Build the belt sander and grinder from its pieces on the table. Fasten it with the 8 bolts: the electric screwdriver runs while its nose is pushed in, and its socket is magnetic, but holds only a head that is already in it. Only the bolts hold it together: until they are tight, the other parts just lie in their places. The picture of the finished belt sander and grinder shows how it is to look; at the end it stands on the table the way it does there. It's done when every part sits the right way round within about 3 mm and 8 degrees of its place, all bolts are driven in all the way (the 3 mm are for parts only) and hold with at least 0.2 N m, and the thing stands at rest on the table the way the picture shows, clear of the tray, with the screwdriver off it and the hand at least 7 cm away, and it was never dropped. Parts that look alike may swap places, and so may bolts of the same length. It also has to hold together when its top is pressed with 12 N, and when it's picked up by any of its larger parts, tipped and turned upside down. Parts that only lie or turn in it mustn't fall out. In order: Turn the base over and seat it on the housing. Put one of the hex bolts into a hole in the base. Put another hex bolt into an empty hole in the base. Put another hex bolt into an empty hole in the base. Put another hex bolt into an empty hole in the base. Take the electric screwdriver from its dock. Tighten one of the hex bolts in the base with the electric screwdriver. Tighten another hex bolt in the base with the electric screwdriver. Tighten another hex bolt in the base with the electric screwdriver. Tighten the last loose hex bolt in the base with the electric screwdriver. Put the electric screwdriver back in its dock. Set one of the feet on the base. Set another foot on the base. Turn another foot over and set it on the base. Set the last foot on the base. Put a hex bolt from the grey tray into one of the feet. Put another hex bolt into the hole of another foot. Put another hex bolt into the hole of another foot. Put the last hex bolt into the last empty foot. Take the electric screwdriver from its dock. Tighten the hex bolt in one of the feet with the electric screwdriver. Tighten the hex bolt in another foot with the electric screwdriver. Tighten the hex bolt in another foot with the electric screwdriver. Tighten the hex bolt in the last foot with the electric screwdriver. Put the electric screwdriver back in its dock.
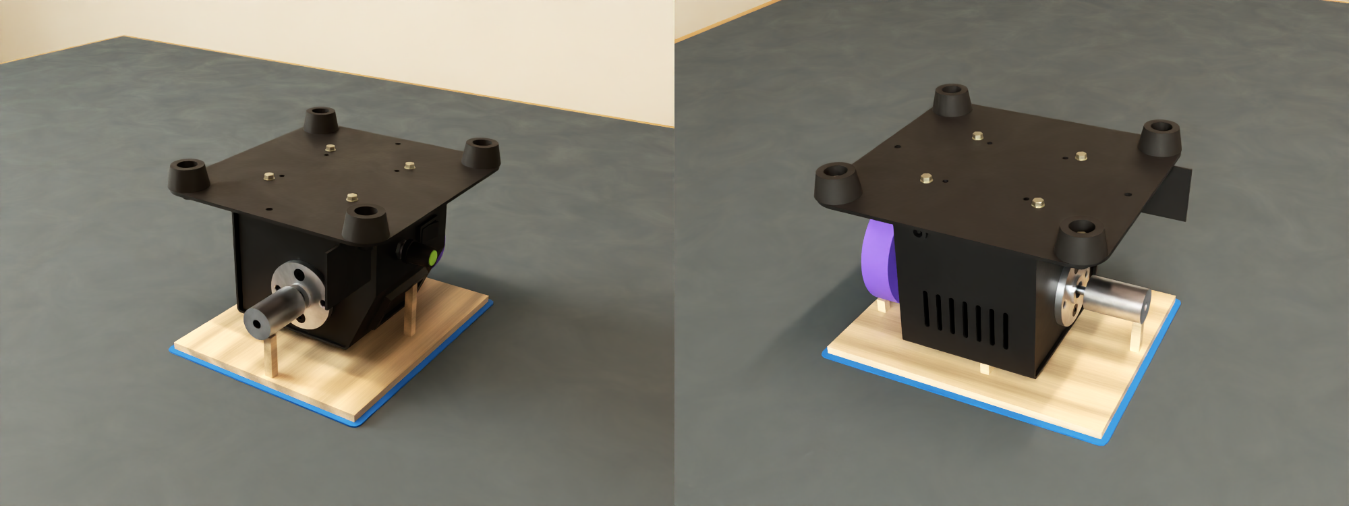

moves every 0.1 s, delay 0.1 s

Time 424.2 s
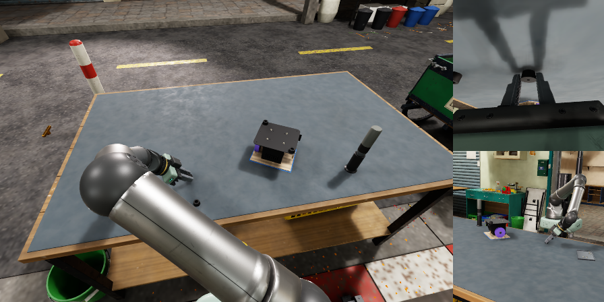C546 R464675381559576527458501591024e457573299

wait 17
R500500500500500501500
R500500500498500505500
R500499500495500510500
R500499500493500514500
R499499500492500516500
R499499500492500518500
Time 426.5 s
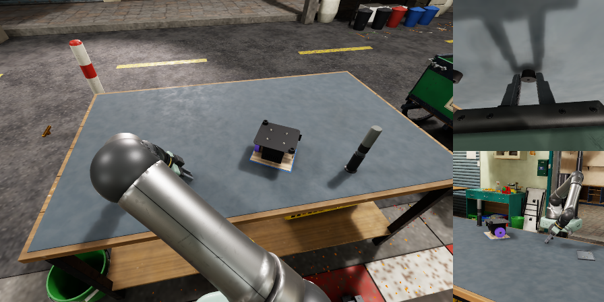C546 R463675381545587520458501591024e466565305

R499499500491500520500
R499498500489500522500
R499498500489500523500
R499499500489500523500
R499500501489500523500
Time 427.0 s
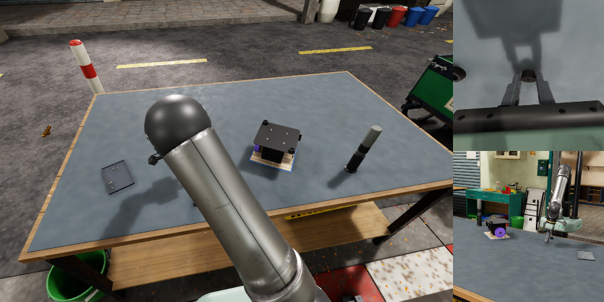C546 R463674380507600503457500590024e489555318

R499501501489500523500
R499501500489500523500
R500502500489500522500
R500503500490500521500
R500503500491500519500
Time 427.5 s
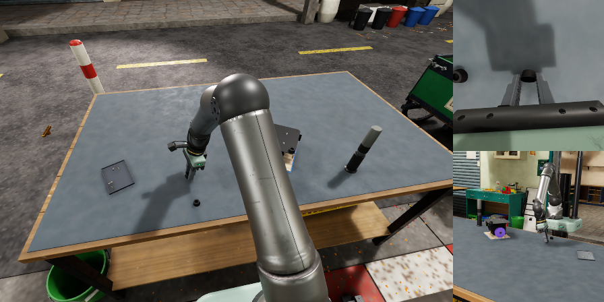C546 R462674381466593483457501590024e512558332

R500503500492500516500
R499503500493500514500
R499502500495500511500
hold
R500501500499500501514
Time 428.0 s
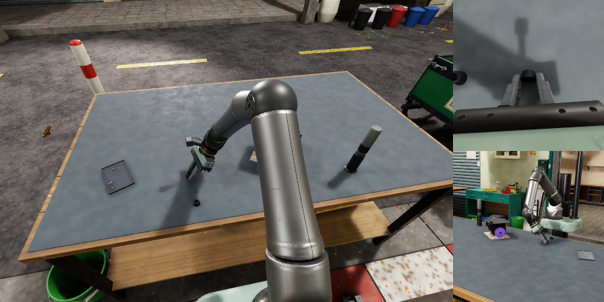C546 R462675381444578473457500590024e523565340

R500501500500500500505
hold
hold
hold
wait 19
R500500500501500498504
